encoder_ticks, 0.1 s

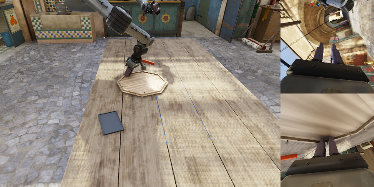R joints 65 34 -108 98 -66 2 -3, 274 -147 29, -44 12 -89, -40 -91 7, 16. L joints 81 76 -120 117 33 43 130, 426 166 411, 20 -96 21, 61 -5 -79, 27. Torso joints 480. Base. Camera 537 -1257 595, -13 83 -54, 99 16 1
2782,2434,822,3161,1293,2068,2011,16,2971,2909,684,3383,2428,2541,3522,27,480,0,0,2048

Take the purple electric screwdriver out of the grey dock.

2782,2434,822,3161,1293,2068,2011,16,2972,2909,684,3383,2427,2542,3521,27,480,0,0,2048
